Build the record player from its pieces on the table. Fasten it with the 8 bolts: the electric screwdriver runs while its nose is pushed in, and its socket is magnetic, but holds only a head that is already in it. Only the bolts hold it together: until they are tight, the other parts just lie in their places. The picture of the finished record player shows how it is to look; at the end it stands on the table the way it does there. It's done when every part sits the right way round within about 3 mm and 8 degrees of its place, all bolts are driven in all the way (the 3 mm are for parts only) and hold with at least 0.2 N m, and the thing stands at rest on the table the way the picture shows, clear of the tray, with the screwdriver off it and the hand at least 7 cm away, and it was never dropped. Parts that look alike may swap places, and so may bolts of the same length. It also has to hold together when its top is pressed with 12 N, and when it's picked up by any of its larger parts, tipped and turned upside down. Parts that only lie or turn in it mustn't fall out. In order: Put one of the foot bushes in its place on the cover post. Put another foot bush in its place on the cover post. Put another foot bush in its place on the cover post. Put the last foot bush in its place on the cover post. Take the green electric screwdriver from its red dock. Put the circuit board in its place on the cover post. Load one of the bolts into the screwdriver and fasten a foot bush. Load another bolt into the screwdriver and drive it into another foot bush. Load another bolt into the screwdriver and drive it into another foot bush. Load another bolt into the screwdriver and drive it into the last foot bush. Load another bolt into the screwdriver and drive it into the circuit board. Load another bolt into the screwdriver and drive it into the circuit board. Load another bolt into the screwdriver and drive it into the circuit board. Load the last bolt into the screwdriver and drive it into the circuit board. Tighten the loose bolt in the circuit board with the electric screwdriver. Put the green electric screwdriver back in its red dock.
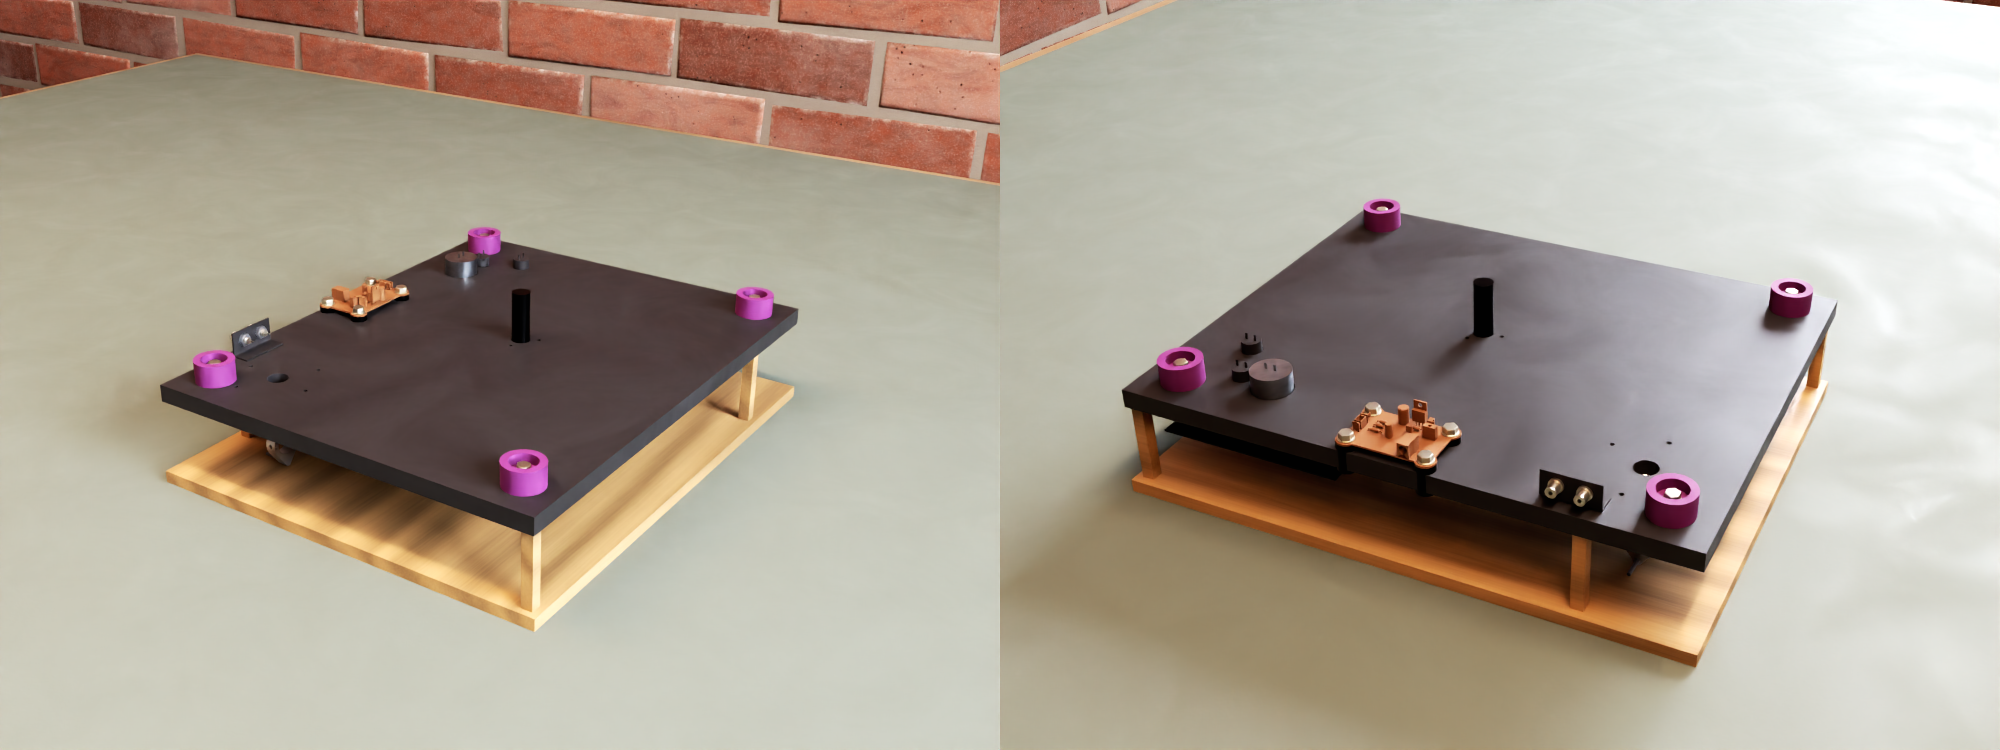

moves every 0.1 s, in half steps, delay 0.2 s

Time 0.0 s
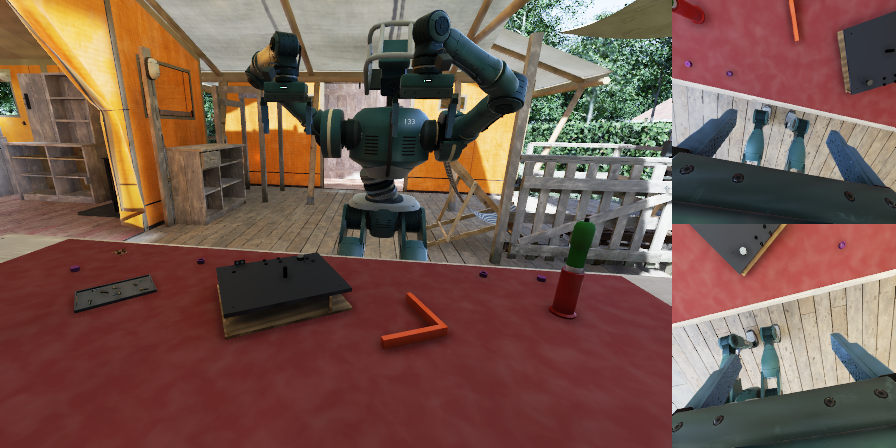C518 R464507476500600500401500513110e433460544 L548507437500600500401500513110e610480469

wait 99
L496502502501498503500
L491504503503496507500
L482506505504494512500
L476508508506492516500e508504498
L468508513510490521500
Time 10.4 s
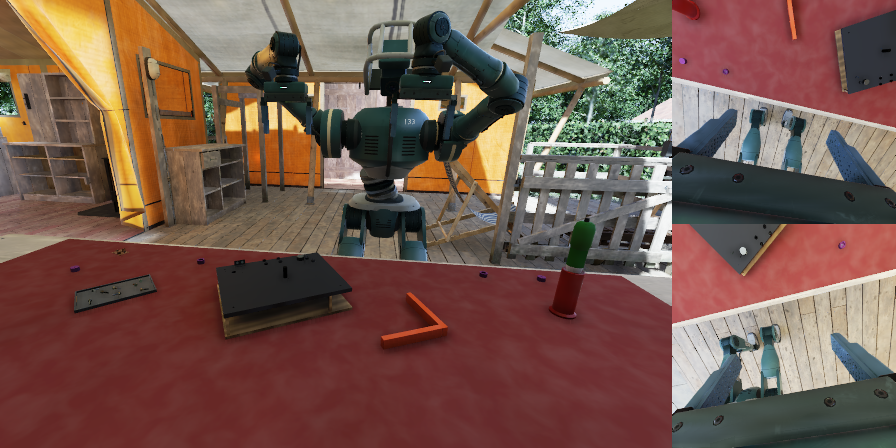C518 R464507476500600500401500513110e433460544 L546508438495600501401495510110e611481469

L462508518513486525500e514508500
L455508521516482530500
L450502525520478535500e521514497
L445496529525474538500e523514498
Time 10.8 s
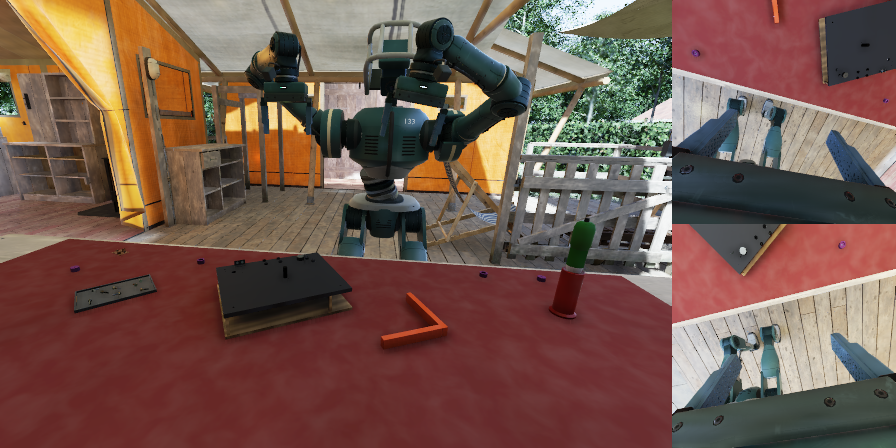C518 R464508476500600500401500513110e433460544 L538510441478597509403478499110e613483469

L442488531532468540500e525516497
L439482535540466541500e525522497
L441470533548462543500e528524497
L444460531555460543500e530526498
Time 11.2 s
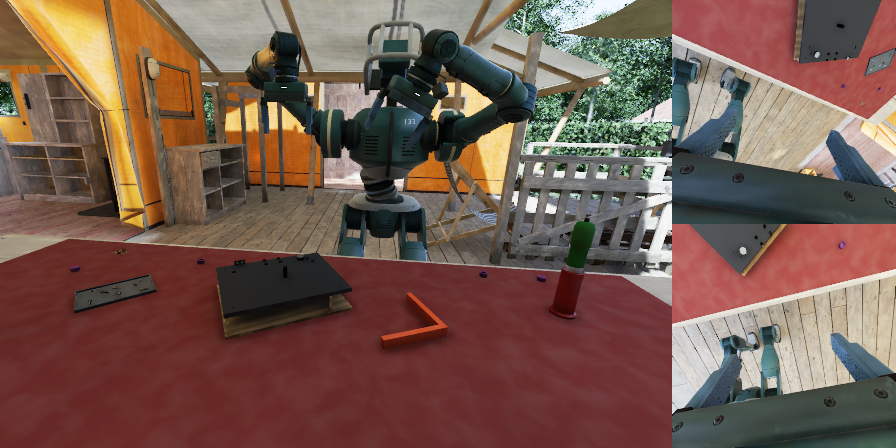C518 R464507476500600500401500513110e433459544 L526508448449583521415455471110e618486468

L449446524563456543500e532526499
L456438517571456541500e532528502
L463430505580454542500e534530503
L475426491590454542500
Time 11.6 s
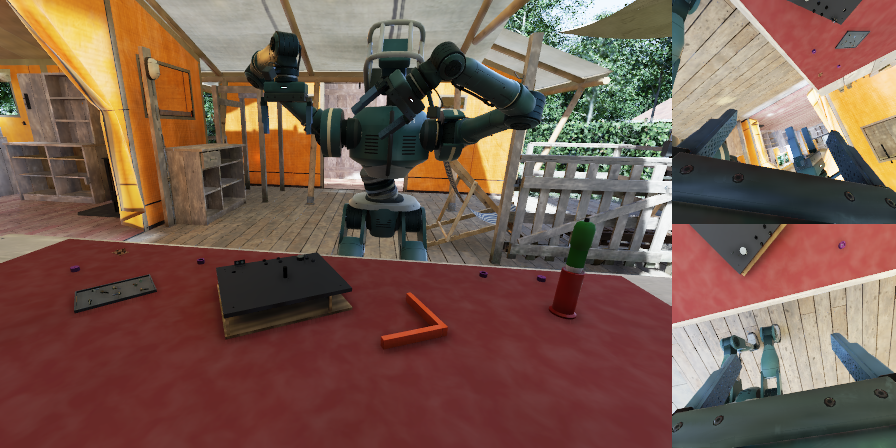C518 R464508476500600500401500513110e433459544 L516497453420551531445457429110e624491468

L487426475596454539500e536532507
L499432457603456536500
L513442439610456536500e538528511
L526456424616458535500
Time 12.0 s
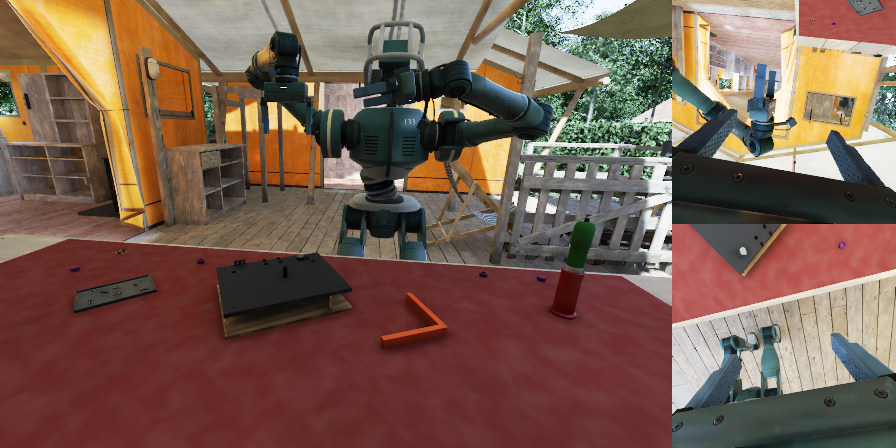C518 R464508476500600500401500513110e433460544 L512483448402507520481508402110e632498469

L538480412617458533500
L548504405621458533500
L559530402623460534500
L565558406621460533500
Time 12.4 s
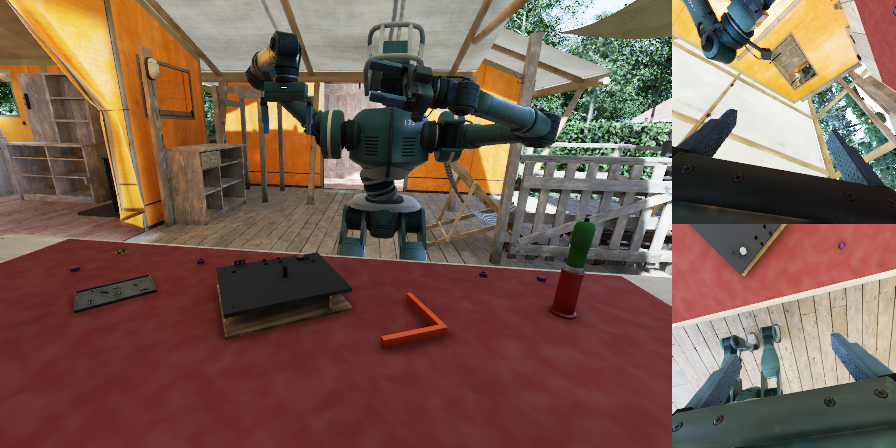C518 R464507476500600500401500513110e433460544 L519478431403481482496578438110e639503472

L572586415621458531500
L576610430619456529500
L580626450616454527500e534520522
Re498496499 L586642470613452523500
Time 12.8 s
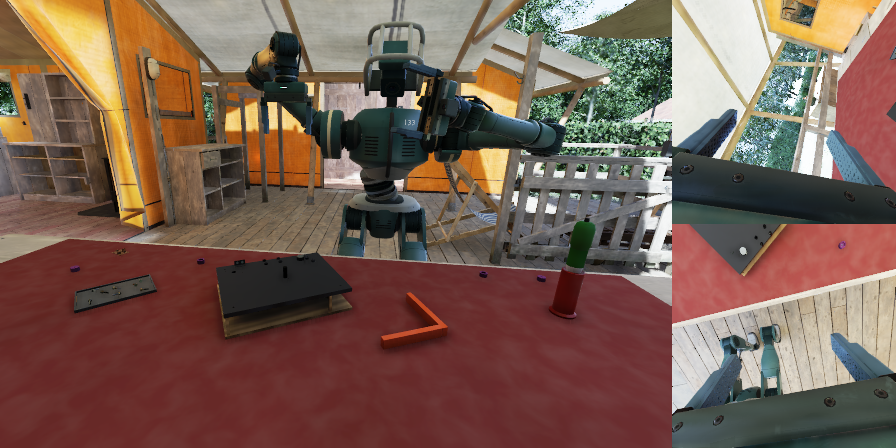C518 R464507476500600500401500513110e433460544 L534494414419494442481597517110e647510475

L590644489604450520500
L599652498600444515500
L608634503591440511500
L616628513585440505500
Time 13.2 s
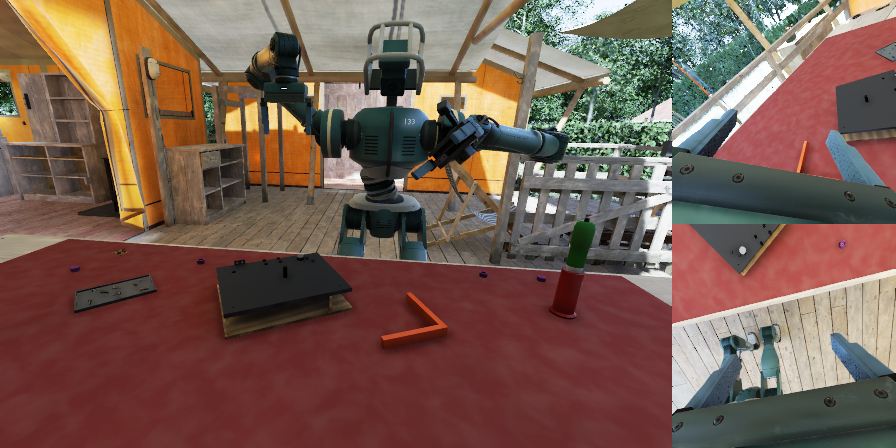C518 R464507476500600500401500513110e433460544 L553524410442536427451556567110e653514480

L616618527578440501500
L609604542573444497500
L600590555567448496500
L592574564561452494500e517510518
